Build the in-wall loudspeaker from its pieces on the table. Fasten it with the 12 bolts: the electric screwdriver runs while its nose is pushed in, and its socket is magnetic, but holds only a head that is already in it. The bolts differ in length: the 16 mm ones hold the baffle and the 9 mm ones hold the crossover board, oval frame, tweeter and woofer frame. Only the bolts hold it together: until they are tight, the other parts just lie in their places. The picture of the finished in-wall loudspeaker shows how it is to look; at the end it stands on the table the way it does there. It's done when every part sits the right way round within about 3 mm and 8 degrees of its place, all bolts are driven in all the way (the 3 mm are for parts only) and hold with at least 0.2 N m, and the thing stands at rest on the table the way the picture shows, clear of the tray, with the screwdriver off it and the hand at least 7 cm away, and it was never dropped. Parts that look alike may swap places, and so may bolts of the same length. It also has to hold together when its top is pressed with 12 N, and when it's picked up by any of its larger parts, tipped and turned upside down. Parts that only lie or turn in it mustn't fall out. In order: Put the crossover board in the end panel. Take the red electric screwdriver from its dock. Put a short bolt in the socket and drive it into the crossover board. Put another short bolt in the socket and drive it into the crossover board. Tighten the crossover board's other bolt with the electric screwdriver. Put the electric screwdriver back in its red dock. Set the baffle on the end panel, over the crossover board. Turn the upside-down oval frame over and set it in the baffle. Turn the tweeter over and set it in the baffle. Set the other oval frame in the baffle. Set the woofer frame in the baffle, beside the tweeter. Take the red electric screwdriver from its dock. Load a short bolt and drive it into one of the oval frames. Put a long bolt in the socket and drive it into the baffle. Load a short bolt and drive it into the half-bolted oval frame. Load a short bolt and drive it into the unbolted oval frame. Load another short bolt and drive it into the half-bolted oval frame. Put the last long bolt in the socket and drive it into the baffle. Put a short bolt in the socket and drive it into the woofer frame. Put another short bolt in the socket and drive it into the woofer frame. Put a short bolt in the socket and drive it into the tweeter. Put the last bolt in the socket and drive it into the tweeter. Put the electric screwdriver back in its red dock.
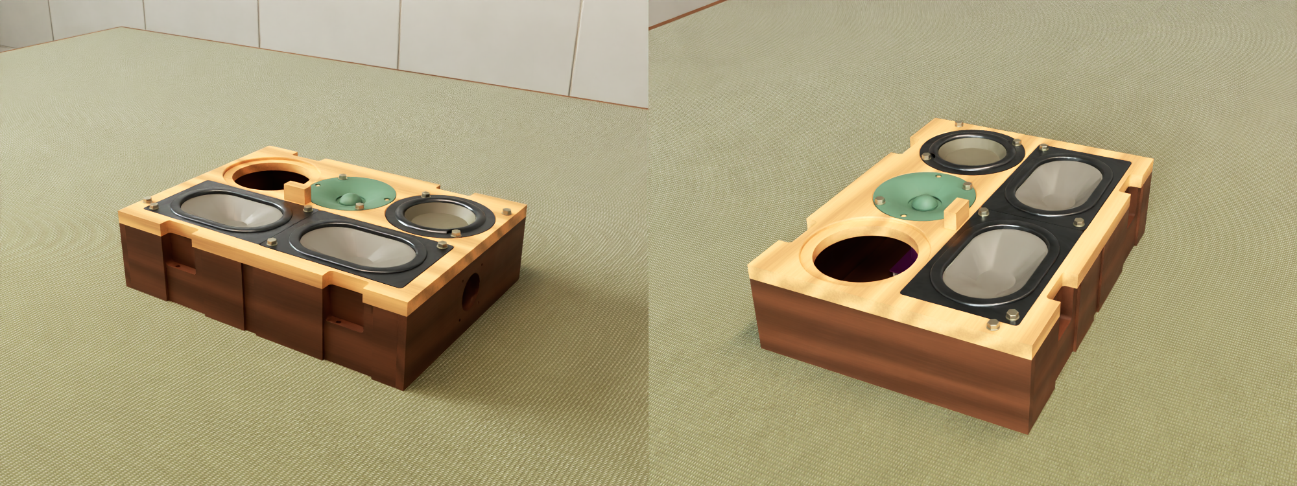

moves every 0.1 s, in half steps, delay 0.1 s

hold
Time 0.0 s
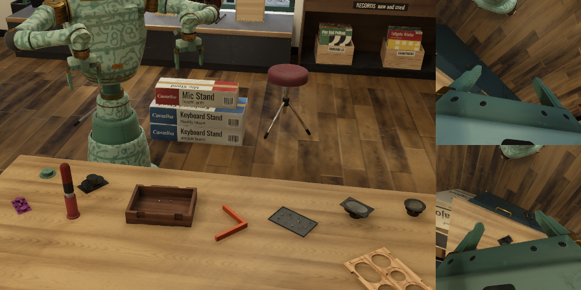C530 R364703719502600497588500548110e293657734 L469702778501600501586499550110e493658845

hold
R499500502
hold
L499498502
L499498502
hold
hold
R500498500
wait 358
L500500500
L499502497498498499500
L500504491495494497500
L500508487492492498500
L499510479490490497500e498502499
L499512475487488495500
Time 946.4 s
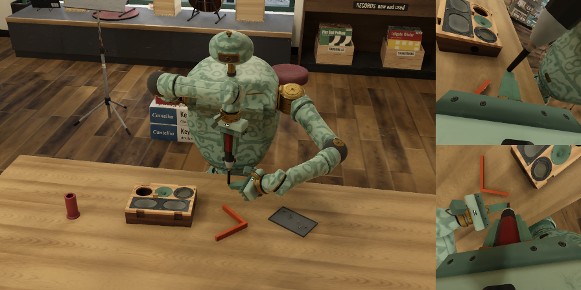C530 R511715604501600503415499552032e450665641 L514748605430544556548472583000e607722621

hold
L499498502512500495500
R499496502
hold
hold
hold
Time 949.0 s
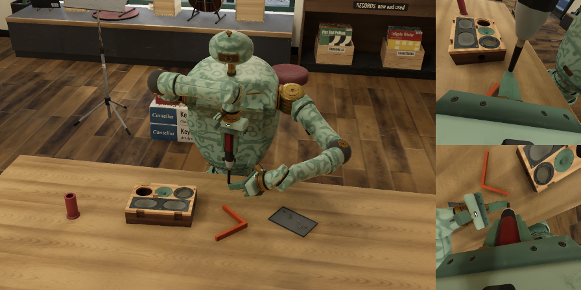C530 R511715605500600503413499549032e451664641 L513748604424547545550498587000e612725624

L499498502
hold
hold
R502496501497500496490
hold
hold
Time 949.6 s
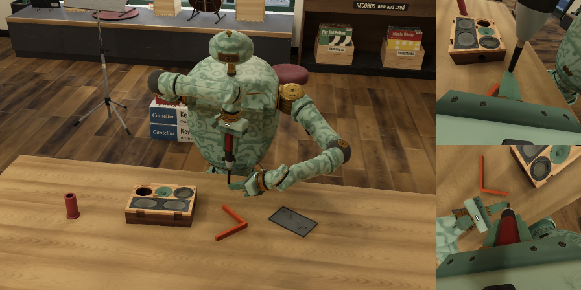C530 R511714605500600503416499554032e451664641 L513748604424546545550498587000e612725624

R502496501
hold
hold
hold
hold
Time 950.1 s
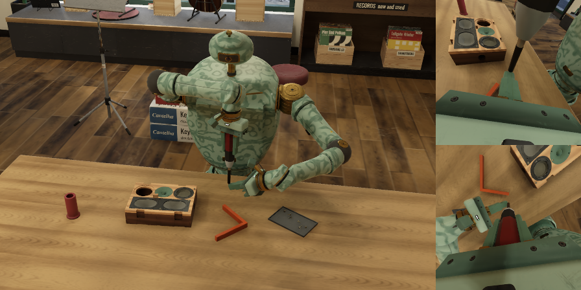C530 R511714605501600503416499554032e451664641 L513748604424546545550498587000e612725624

hold
hold
hold
hold
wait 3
R499496502
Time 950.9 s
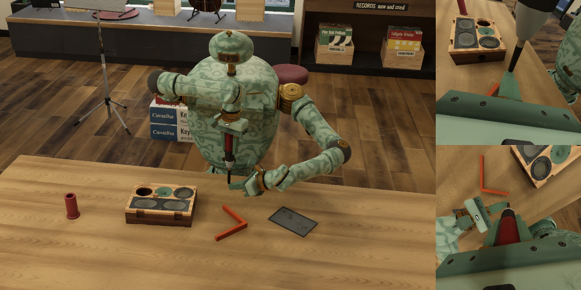C530 R511714605501600503416499554032e451664641 L513748604424546545550498587000e612725624

hold
hold
R502494501
hold
hold
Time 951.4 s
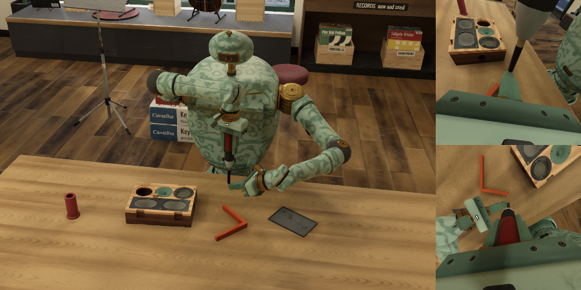C530 R511714605501600503416499554032e450664641 L513748604424546545550498587000e612725624

hold
hold
R495496504
R489498508
R489498508
hold
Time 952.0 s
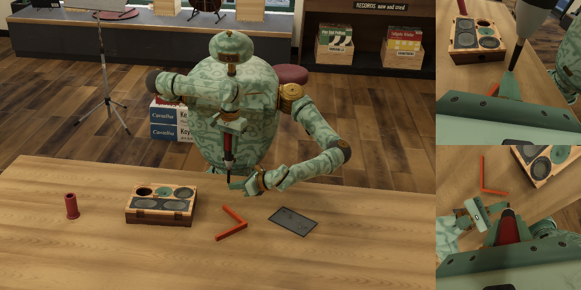C530 R509714606502600502416501554032e448665642 L513748605424546545550498587000e612725624

R501490503
R501484503
R499480502
R500480500
R500486500
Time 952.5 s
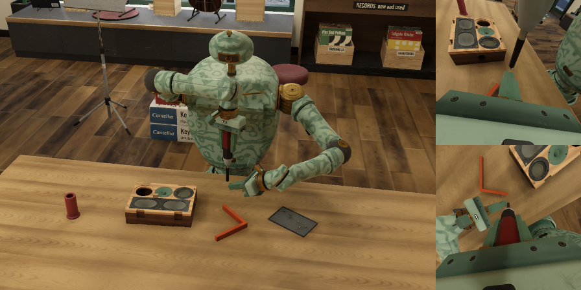C530 R509712606502600502416500554032e448663642 L513748605424546545550498587000e612725624

hold
hold
hold
hold
hold
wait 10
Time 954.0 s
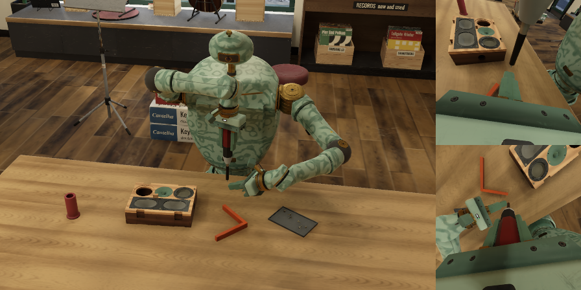C530 R509711606502600502416500554032e449663643 L513748604424546545550498587000e612725624

hold
hold
hold
hold
hold
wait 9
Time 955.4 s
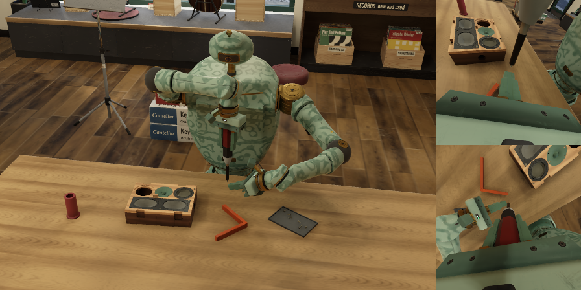C530 R509711606502600502416500554032e449663643 L513748604424546545550498587000e612725624

hold
hold
hold
hold
hold
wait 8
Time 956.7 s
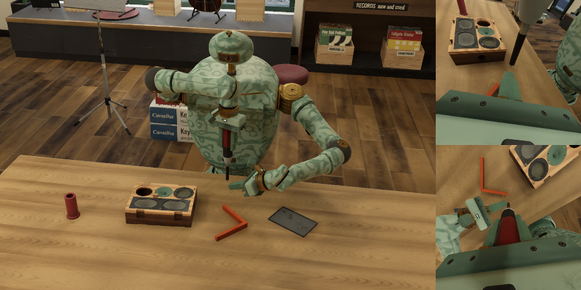C530 R509711606502600502416500554032e449663643 L513748604424546545550498587000e612725624

hold
hold
hold
hold
hold
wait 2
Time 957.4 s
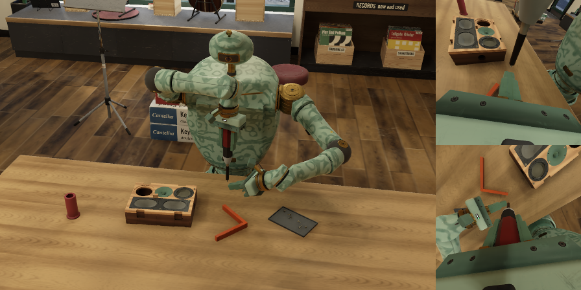C530 R509711606502600502416500554032e449663643 L513748604424546545550498587000e612725624

hold
hold
hold
hold
hold
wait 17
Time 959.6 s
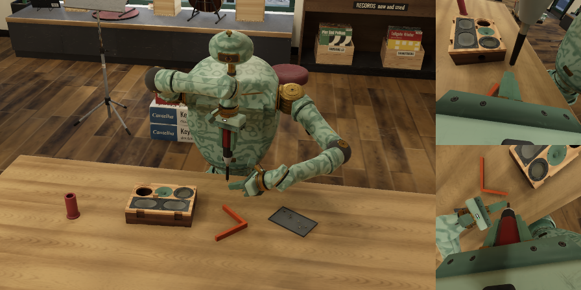C530 R509711606502600502416500554032e449663643 L513748604424546545550498587000e612725624

hold
hold
hold
hold
hold
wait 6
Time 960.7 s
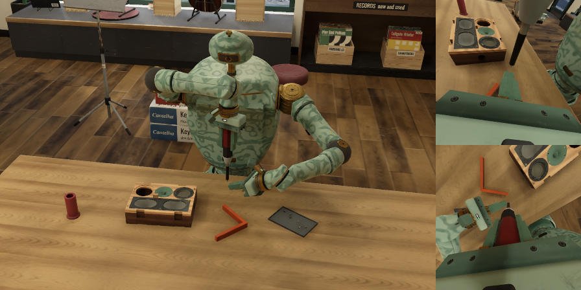C530 R509711606502600502416500554032e449663643 L513748604424546545550498587000e612725624

hold
hold
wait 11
L499498502500500500514
L499498502500500500510
hold
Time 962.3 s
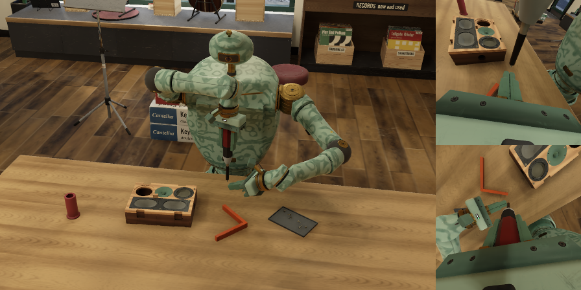C530 R509711606502600502416500554032e449663643 L513748604424546545550498587014e612725624

hold
hold
hold
hold
hold
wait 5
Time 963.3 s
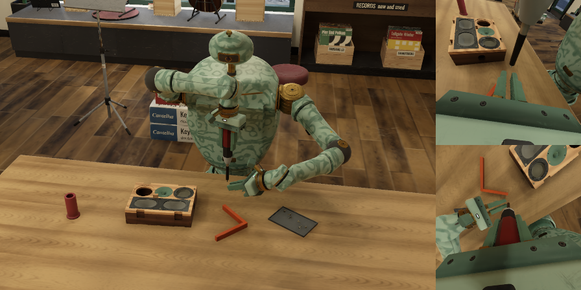C530 R509711606502600502416500554032e449663643 L513748604424546545550498587010e612725624

hold
hold
hold
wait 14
R501494503 L502498501
R499490502 L504500500
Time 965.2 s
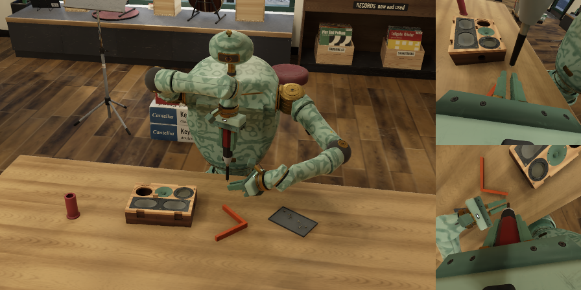C530 R509711606502600502416500554032e449663643 L513748604424546545550498587010e612725624

R496486500 L507500499
R489484499 L508500497
R473486495 L517502493504496493500
R454490490 L531506489506492483500
R431498485 L545510483511486470500
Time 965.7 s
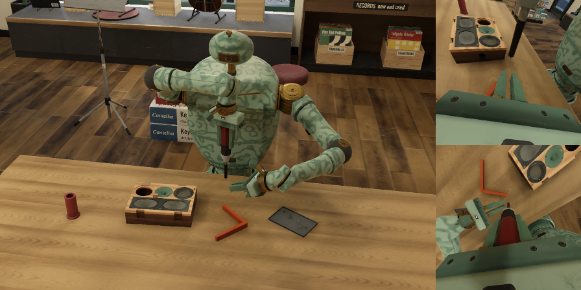C530 R506709605502600502416500554032e447661644 L515749603424547545549497587010e613724625

R416504479 L558514478515478458497
R405508478501500503500 L569516475517470450505
R403510479 L575518471517464446500
R402508481 L579518469515460445500
R398508479 L580518471513456444500
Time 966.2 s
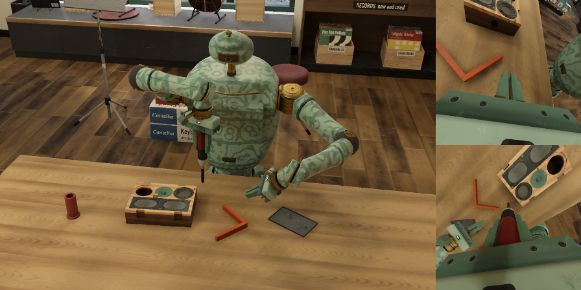C530 R482711599501600502416499554032e429663648 L532753596438570536518468593005e620713626

R399504477 L580518471510454445500
R402502477 L582516472507452447500
R405498476 L583516470503450450500
R405498476 L582516472501446451500
R404498477 L582516472498444452500
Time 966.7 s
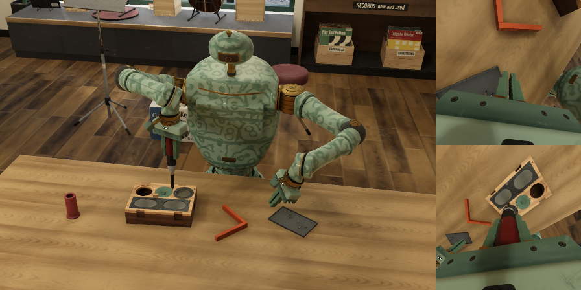C530 R456712593501600503416499554032e418665653 L552758588464591520461466586005e624705628

R404500477 L583516470494444454500
R406506477 L578514470491448460500
R411518477 L569512475489454465500e508482506
R421526479 L552512482489464474500
R437526483 L535510489491474482500
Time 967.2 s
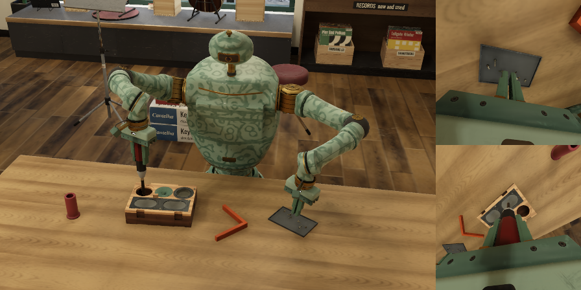C530 R434715587501600503416499554032e413668655 L570762580491599505421489561005e626702630

R460520491 L521508495494486490500
R479518496 L510506498
R493512501 L503504499
R501506503 L500502500500500500500
R504502502
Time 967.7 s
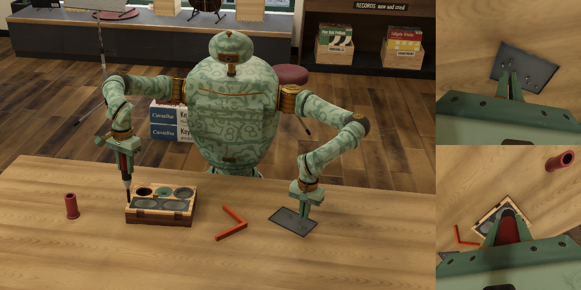C530 R424721584501600503416499554032e410672654 L575765578499600500414499551005e627701630

L499500502
hold
hold
hold
hold
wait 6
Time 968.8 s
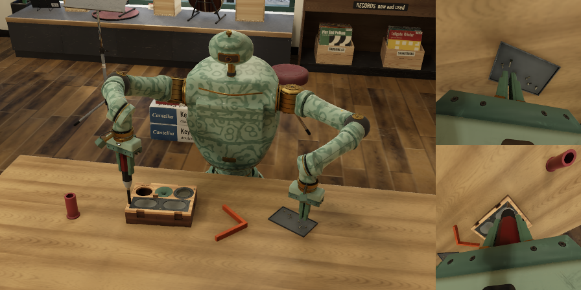C530 R425722584501600503416499554032e410672654 L575765578499600500414499551005e627702630

hold
hold
hold
hold
hold
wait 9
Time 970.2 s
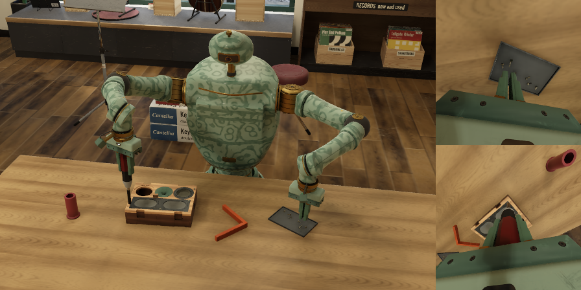C530 R425722584501600503416499554032e410672654 L575765578499600500414499551005e627702630

hold
hold
hold
hold
hold
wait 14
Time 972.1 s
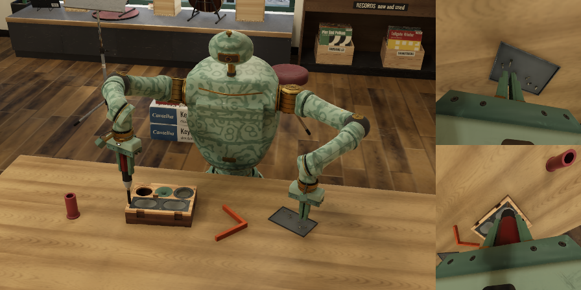C530 R425722584501600503416499554032e410672654 L575765578499600500414499551005e627702630

hold
hold
hold
hold
hold
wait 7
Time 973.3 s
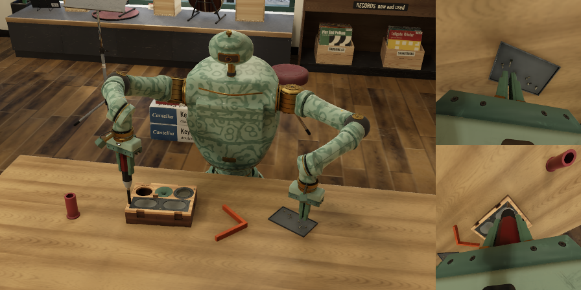C530 R425722584501600503416499554032e410672654 L575765578499600500414499551005e627702630

hold
R501498503
R504504502
R505508503
R504510502
R502506501
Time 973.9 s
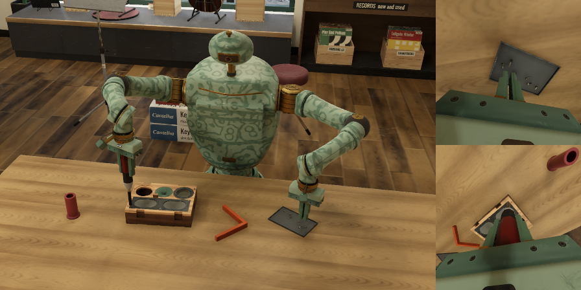C530 R425724584501600503416499554032e410673654 L575765578499600500414499551005e627702630

hold
hold
hold
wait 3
R503500499
R506498496
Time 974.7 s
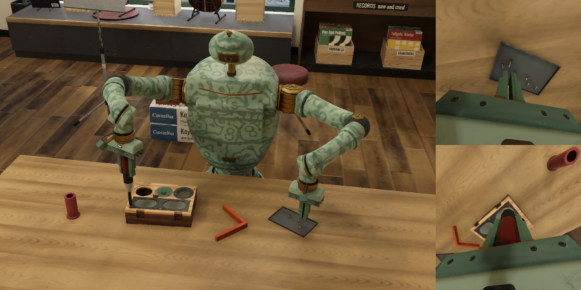C530 R425724584500600503416499554032e410673654 L575765578499600500414499551005e627702630

R504498502
R498498508
R495500504
R500500496
R504500497
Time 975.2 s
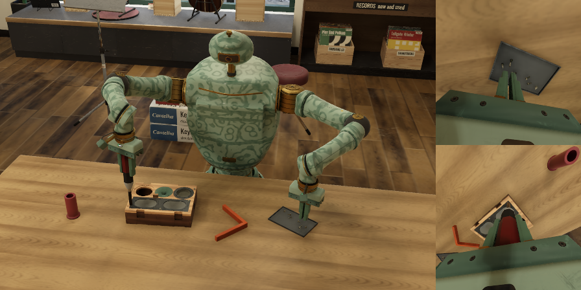C530 R425724585501600502416500554032e409673654 L575765578499600500414499551005e627702630

R504498509
R499498506
R494500495
hold
R501502498
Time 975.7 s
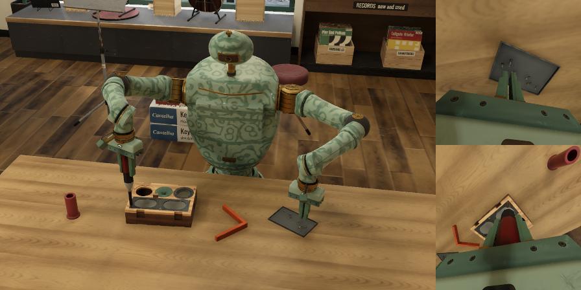C530 R425724584502600503416499554032e411673653 L575765578499600500414499551005e627702630

R501502503
hold
hold
hold
hold
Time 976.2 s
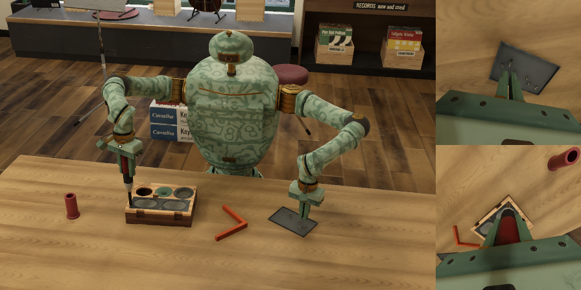C530 R425724584501600502416499554032e410673654 L575765578499600500414499551005e627702630

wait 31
R497500501
R493498501
R497498501
R508498502
R507498504
R495498506
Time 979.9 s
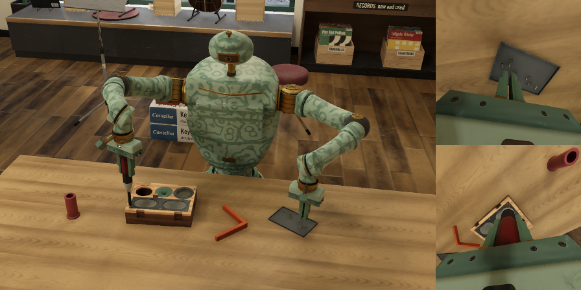C530 R425724584500600503416499554032e410673654 L575765578499600500414499551005e627702630

R495498502
R505498496
R507500499
R502500510
R496500512
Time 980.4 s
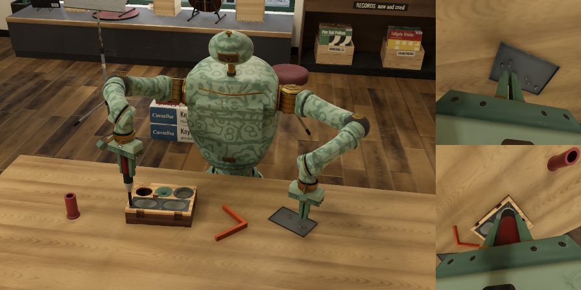C530 R426724584500600502416499554032e409673654 L575765578498600500414499551005e627702630

R499498502
hold
R503498499
hold
hold
